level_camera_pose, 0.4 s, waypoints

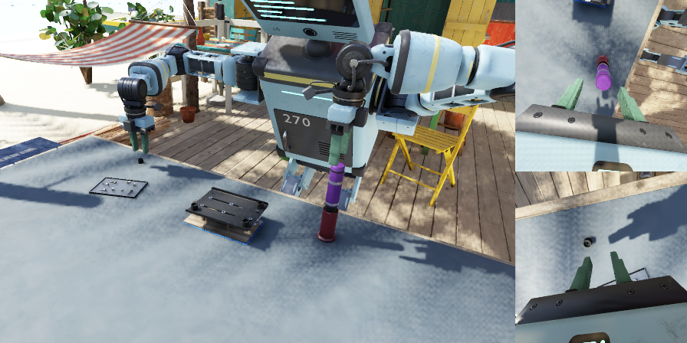R -388 497 1072, -1 100 0, 90 1 -43, 35. L 198 323 704, 0 100 0, 48 1 88, 64. Base. Camera 566, 2 47 88, 100 -4 0
R403624518499600500590501457035 L549581426500600500548501588064 B500500500

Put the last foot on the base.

R398632524499600500590501457035 L549581426500600499548501588064
